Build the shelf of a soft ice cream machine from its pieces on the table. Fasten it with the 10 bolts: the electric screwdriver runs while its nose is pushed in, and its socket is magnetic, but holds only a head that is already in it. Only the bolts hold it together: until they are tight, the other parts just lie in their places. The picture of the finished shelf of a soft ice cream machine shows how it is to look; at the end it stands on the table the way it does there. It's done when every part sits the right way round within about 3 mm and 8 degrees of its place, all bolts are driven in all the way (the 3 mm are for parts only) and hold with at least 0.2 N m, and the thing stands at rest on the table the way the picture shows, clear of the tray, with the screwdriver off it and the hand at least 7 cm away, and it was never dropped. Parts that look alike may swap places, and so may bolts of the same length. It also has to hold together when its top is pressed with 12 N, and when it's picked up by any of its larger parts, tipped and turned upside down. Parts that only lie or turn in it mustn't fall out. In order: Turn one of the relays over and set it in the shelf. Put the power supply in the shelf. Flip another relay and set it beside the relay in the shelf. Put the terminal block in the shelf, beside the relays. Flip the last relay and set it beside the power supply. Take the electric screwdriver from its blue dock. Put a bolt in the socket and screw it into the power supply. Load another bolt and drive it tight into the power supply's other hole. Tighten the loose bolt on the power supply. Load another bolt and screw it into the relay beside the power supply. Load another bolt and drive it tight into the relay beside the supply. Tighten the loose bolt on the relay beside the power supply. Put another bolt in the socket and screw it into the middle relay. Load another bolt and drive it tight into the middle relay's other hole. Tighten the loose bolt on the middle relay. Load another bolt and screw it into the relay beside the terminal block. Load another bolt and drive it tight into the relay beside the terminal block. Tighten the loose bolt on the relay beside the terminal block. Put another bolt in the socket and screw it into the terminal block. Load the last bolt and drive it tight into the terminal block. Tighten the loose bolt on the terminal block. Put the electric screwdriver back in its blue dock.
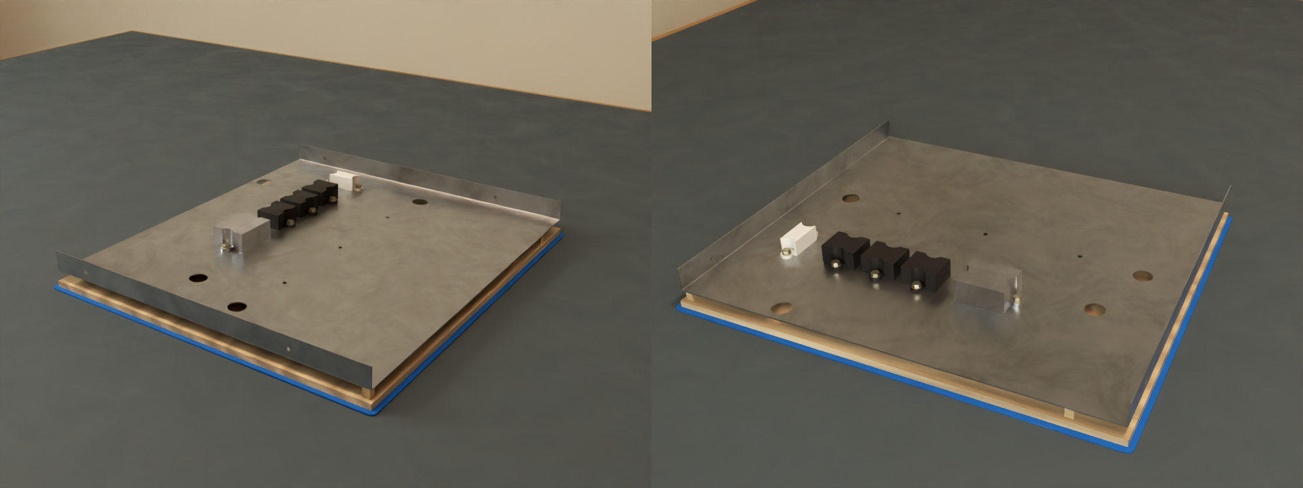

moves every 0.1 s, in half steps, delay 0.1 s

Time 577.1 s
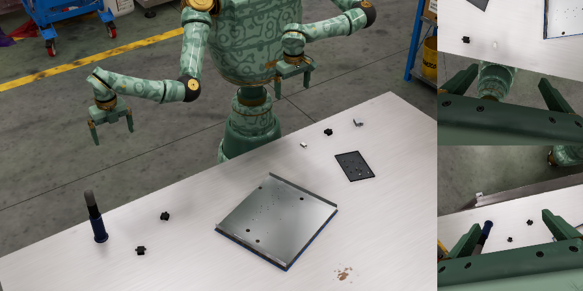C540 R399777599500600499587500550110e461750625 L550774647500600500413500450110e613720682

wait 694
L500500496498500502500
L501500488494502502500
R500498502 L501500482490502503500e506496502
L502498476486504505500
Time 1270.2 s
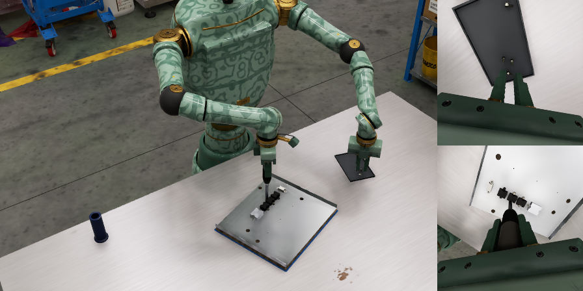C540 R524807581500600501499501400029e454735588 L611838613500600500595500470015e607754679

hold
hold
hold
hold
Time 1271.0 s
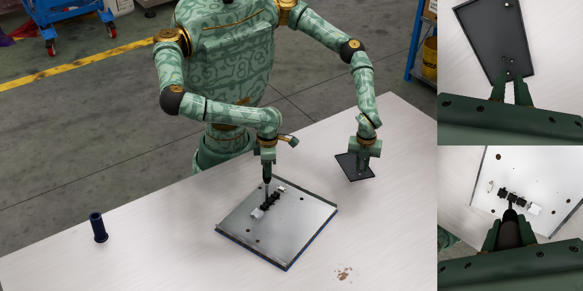C540 R524807581500600501499501400029e454735588 L611838613500600500595500470015e607754679

R500506500 L500500500500494500494
R498498502 L500498500498482500500
R498486502 L498496502496466502500
R498472502 L498496504494448504500
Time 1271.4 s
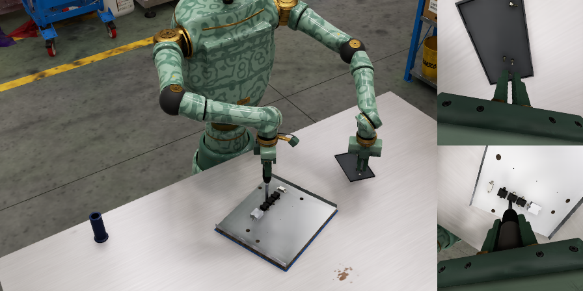C540 R524806581500600500499500400029e454735588 L611838613500600499598500479009e607754680

R504462496 L498496504494434504500
R517472487500498498500 L496494504494428504500
R525488480 L496496504494428506500
R523500481 L498498504493428508500
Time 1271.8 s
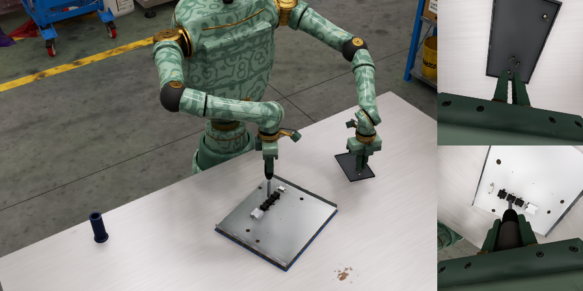C540 R526801579501600501500501400029e455732588 L611837613499600494596503529009e610755684

R515504489 L498498504493428508500
R506502496498500500500 L498494504493428510500
L496494504493428512500
L496494504495428512500
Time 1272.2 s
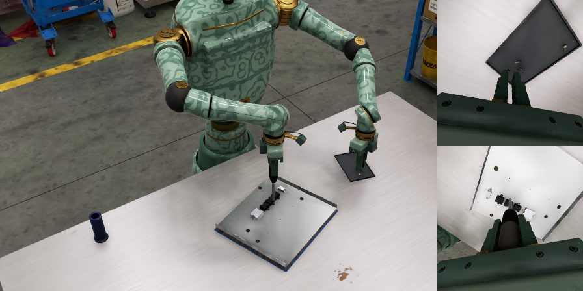C540 R529801577501600501500501400029e459733589 L610836614497599489571510570009e613757689

L496496502495430512500
L498496504495430512500
L498496504495430514500
L498496506495428516500
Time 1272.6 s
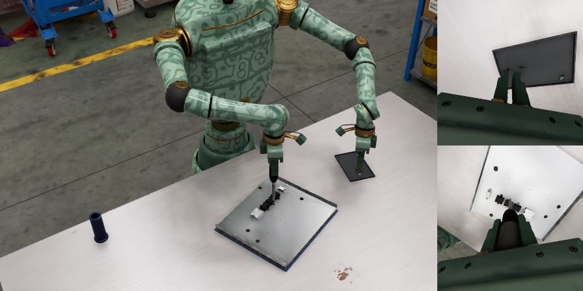C540 R529801577501600500500500400029e459733589 L610835614496598482517518597009e614760693

L498496506497428518500
L496496504497430518500
L496498504497430518500
L496498504497430520500
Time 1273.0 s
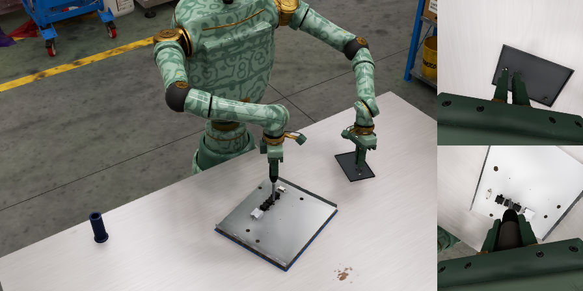C540 R529801577501600500500500400029e459733589 L609835615495597477462520590009e615763698

L496498504497432520500
L496500504497432522500
L496502504497432522500
L496506504497432522500
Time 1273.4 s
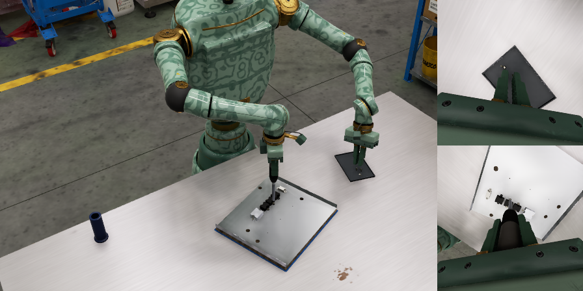C540 R529801577501600500500500400029e459733589 L608835616493595471419511557009e615767702

L496510502497440522500
L498516502497462514500
L500518502500482506500
L500510502500492502500
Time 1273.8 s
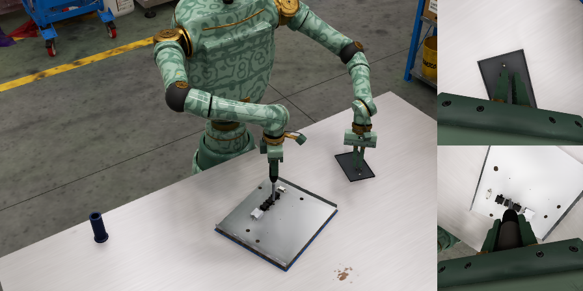C540 R529801577501600500500500400029e459733589 L608838616492594467403501524009e613772706

hold
hold
hold
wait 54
R500500502
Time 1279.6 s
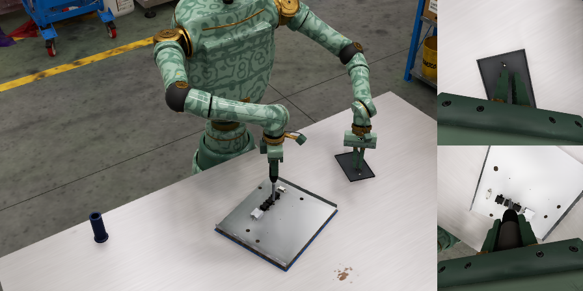C540 R529801577501600500500500400029e459733589 L608839616493594467402500522009e613773706

R500502502
R498504502
R498506500
R500506500
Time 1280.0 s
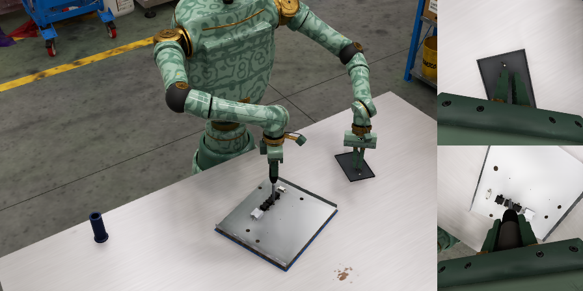C540 R529803577501600500500500400029e459733589 L608839616493594467402500522009e613773706

R500506500
R500504502
R500504502
R498502502
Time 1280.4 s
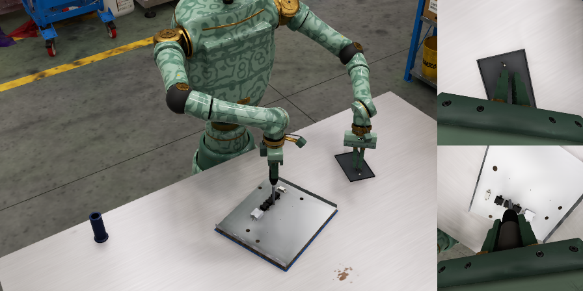C540 R529804576501600500500500400029e459734589 L608839616493594467402500522009e613773706

R498502502
hold
hold
hold
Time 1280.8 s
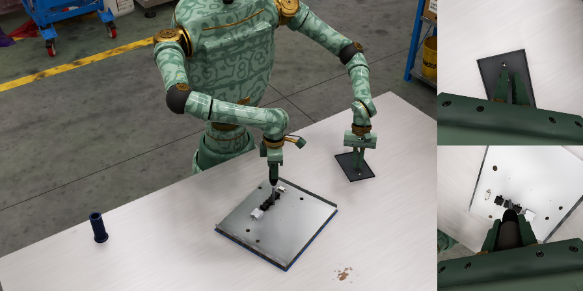C540 R529805577501600500500500400029e459735589 L608839616493594466402500522009e613773706

hold
hold
hold
hold
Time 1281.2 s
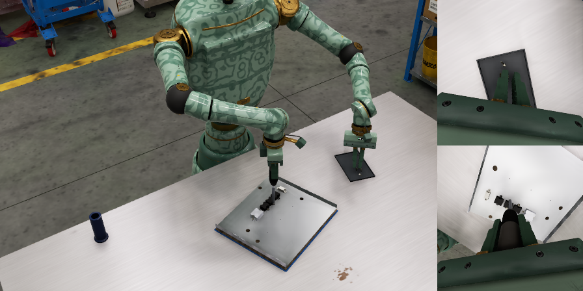C540 R529805577501600500500500400029e459735589 L608839616493594466402500522009e613773706

hold
hold
hold
hold
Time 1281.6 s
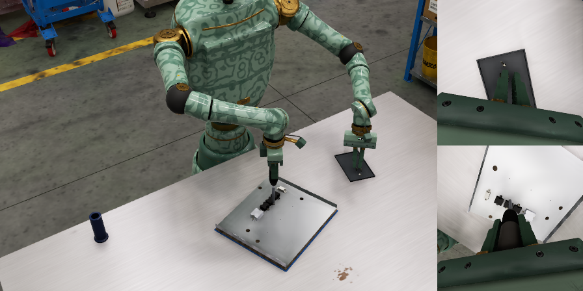C540 R529805577501600500500500400029e459735589 L608839616493594466402500522009e613773706

hold
hold
hold
hold
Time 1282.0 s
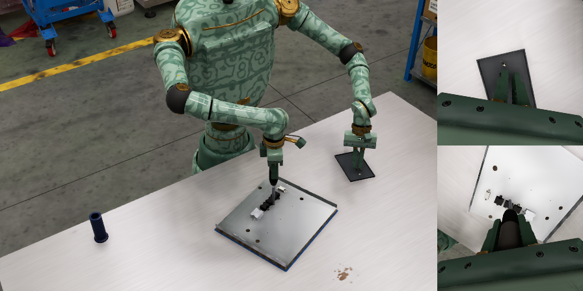C540 R529805577501600500500500400029e459735589 L608839616493594466402500522009e613773706

hold
hold
hold
hold
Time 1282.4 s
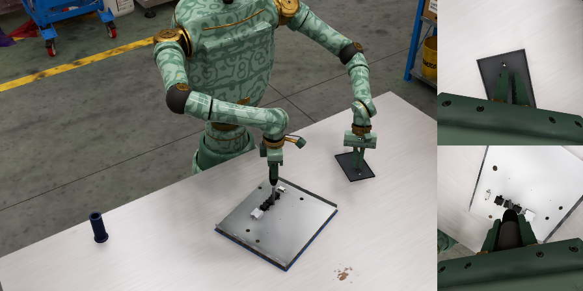C540 R529805577501600500500500400029e459735589 L608839616493594466402500522009e613773706

hold
hold
hold
hold
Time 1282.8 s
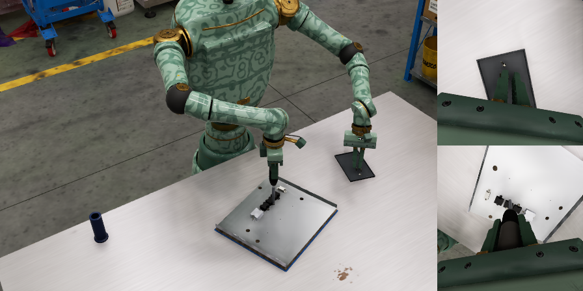C540 R529805577501600500500500400029e459735589 L608839616493594466402500522009e613773706

hold
hold
hold
hold
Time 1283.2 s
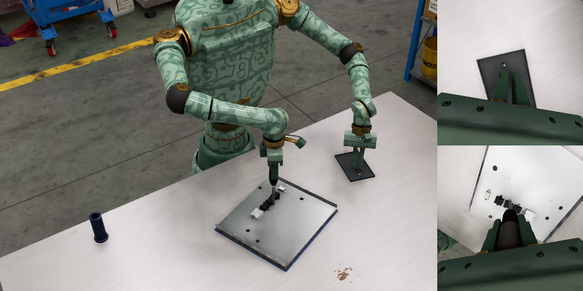C540 R529805577501600500500500400029e459735589 L608839616493594466402500522009e613773706

hold
hold
hold
hold
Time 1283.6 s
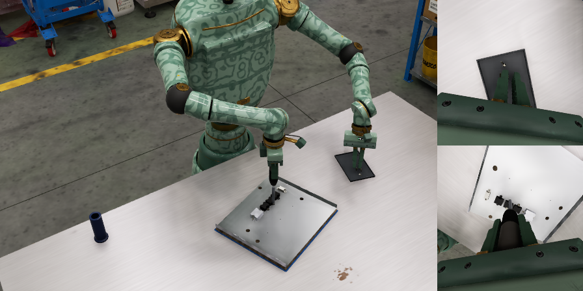C540 R529805577501600500500500400029e459735589 L608839616493594466402500522009e613773706

hold
hold
hold
hold
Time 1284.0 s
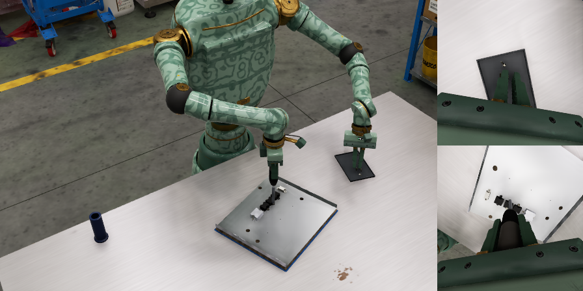C540 R529805577501600500500500400029e459735589 L608839616493594466402500522009e613773706

hold
hold
hold
hold
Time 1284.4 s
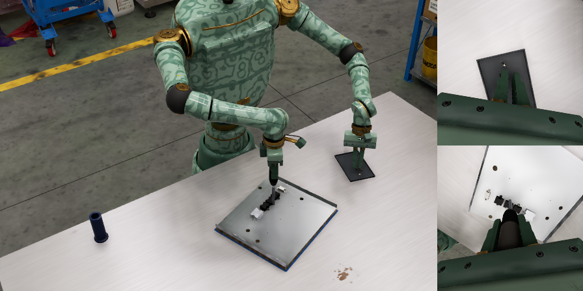C540 R529805577501600500500500400029e459735589 L608839616493594466402500522009e613773706

hold
hold
hold
hold
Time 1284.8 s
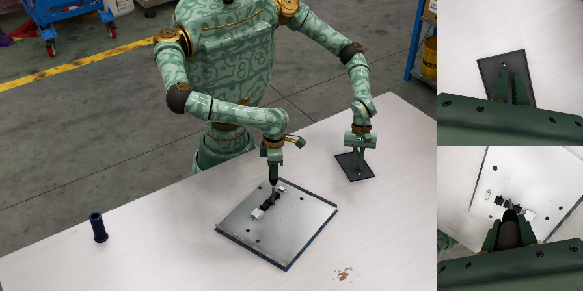C540 R529805577501600500500500400029e459735589 L608839616493594466402500522009e613773706

hold
hold
hold
hold
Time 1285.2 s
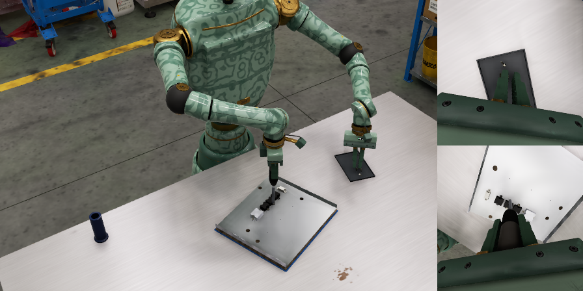C540 R529805577501600500500500400029e459735589 L608839616493594466402500522009e613773706

hold
hold
hold
hold
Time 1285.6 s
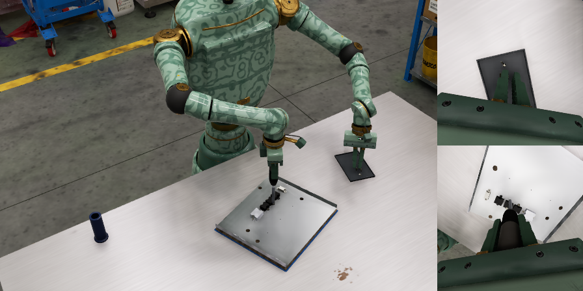C540 R529805577501600500500500400029e459735589 L608839616493594466402500522009e613773706

hold
hold
hold
hold
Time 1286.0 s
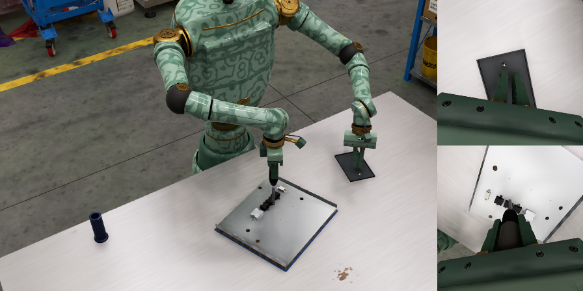C540 R529805577501600500500500400029e459735589 L608839616493594466402500522009e613773706

R500504500
R500506500
R498508502
hold
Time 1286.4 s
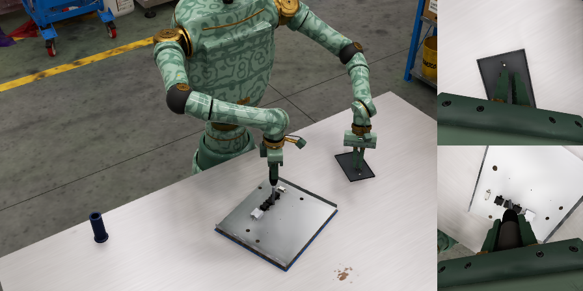C540 R529805577501600500500500400029e459735589 L608838616493594466402500522009e613773706

R498506500
hold
R500502500
hold
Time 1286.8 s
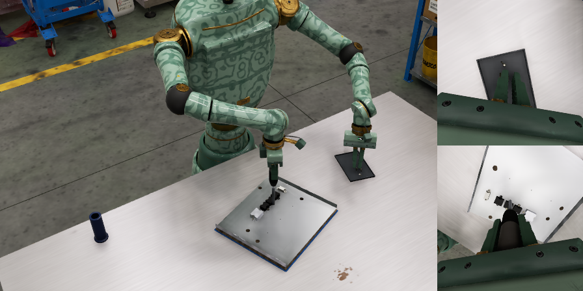C540 R529806577501600500500500400029e459735589 L608839616493594466402500522009e613773706

R500504500
R498506500
R498508500
hold
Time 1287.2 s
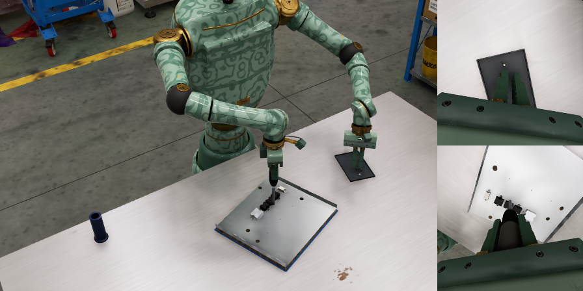C540 R529806577501600500500500400029e459735589 L608838616493594466402500522009e613773706

R500508500
L500500500502500500504
L502504502510502499500
R498508500 L501508508522502495500
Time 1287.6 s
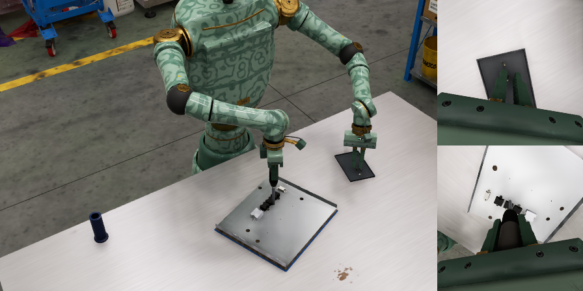C540 R529806577501600500500500400029e459735589 L608839617493594468402500522013e613773706

L503512512537502492500
R498508500 L503516516547502489500
L501514512537500490500
R498510500 L502510506518500495500
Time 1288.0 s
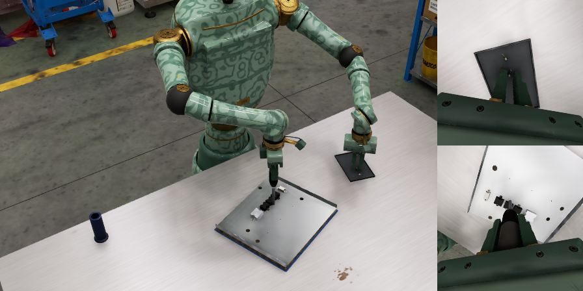C540 R529807577501600500500500400029e459736589 L609842619498600495403500524013e610769694

L500508504
L500510502502500500497
L500512500502500500500
R500510498
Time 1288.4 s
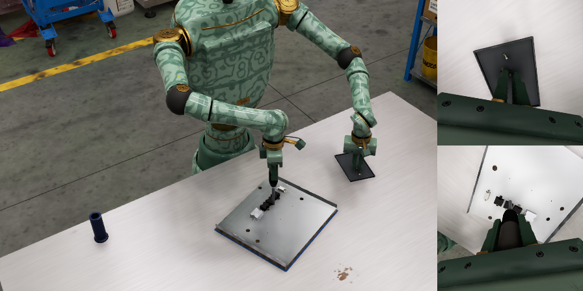C540 R529807577502600500500500400029e459736589 L609843620500600499403500523009e608768690

hold
L498510502500500502497
hold
L500512502502500500497
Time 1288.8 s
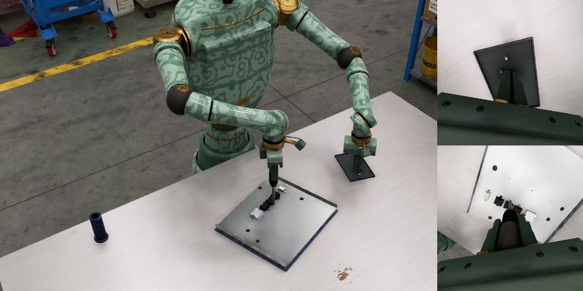C540 R529807577501600500500500400029e459736589 L609843620500600499403500523003e608768690

hold
hold
R500510500
hold
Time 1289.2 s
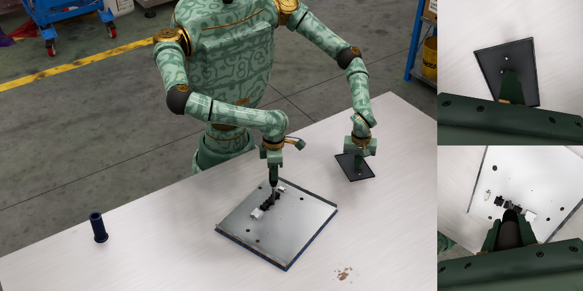C540 R529807577501600500500500400029e459736589 L609843620500600500403500523000e608768689

hold
hold
hold
hold
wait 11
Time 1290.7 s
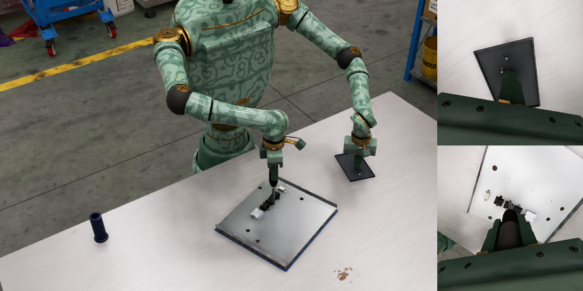C540 R529807577501600500500500400029e459736589 L609843620500600500403500523000e608768689

hold
hold
hold
hold
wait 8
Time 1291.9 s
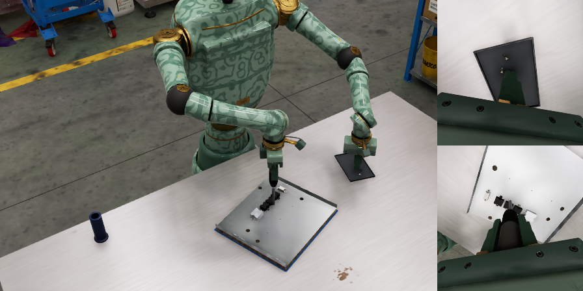C540 R529807577501600500500500400029e459736589 L609843620500600500403500523000e608768689

hold
hold
hold
hold
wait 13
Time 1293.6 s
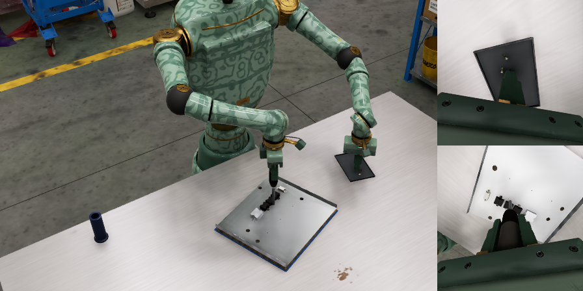C540 R529807577501600500500500400029e459736589 L609843620500600500403500523000e608768689

hold
hold
hold
hold
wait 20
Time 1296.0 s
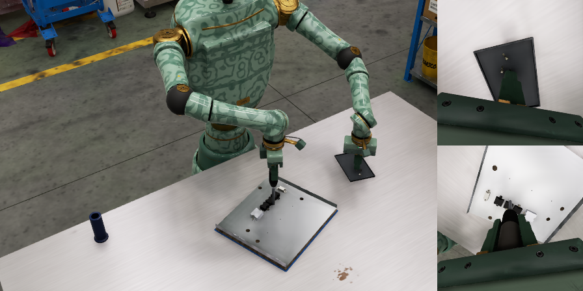C540 R529807577501600500500500400029e459736589 L609843620500600500403500523000e608768689

hold
hold
hold
hold
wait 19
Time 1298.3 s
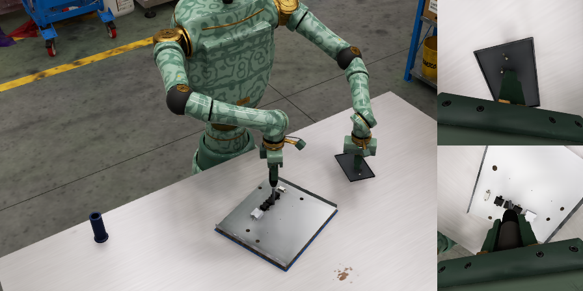C540 R529807577501600500500500400029e459736589 L609843620500600500403500523000e608768689

hold
hold
hold
hold
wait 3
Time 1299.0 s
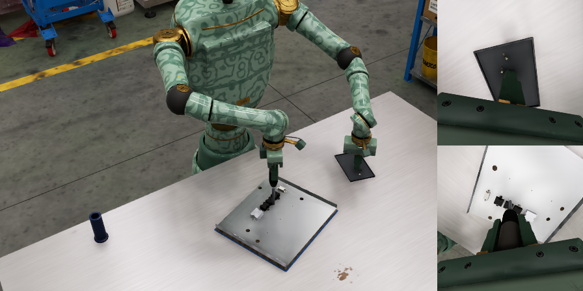C540 R529807577501600500500500400029e459736589 L609843620500600500403500523000e608768689

hold
hold
hold
hold
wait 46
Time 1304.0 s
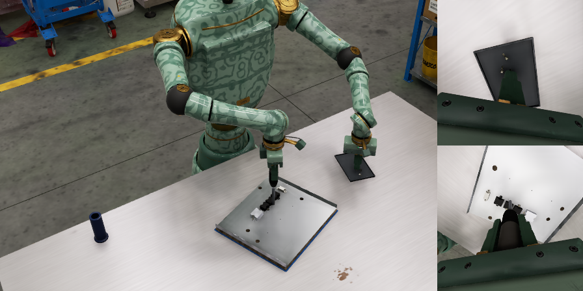C540 R529807577501600500500500400029e459736589 L609843620500600500403500523000e608768689

hold
hold
hold
hold
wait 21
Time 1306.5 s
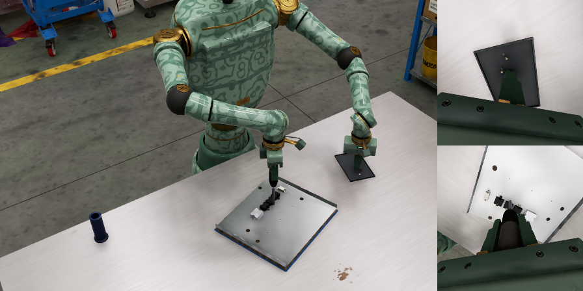C540 R529807577501600500500500400029e459736589 L609843620500600500403500523000e608768689

hold
hold
hold
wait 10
R500502498 L500502504
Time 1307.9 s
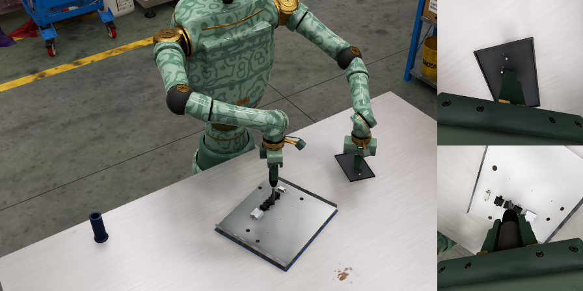C540 R529807577501600500500500400029e459736589 L609843620500600500403500523000e608768689

R500490500 L500490504500500500514
R500474500 L504482494500498500508
R500458502 L509478485500494502500
R500452502 L511486479500492502500
